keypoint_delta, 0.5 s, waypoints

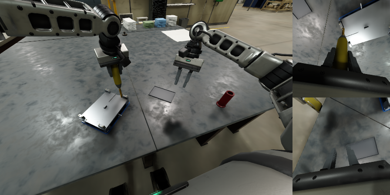R 163 307 380, -18 94 -30, -85 0 52, 30. L -140 261 401, -15 95 27, -88 0 -48, 34. Base. Head -18 47. Camera 461, 0 73 68, 100 0 0

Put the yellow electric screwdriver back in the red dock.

R500500500 L500503500529500516470500484 B500500500 E500500
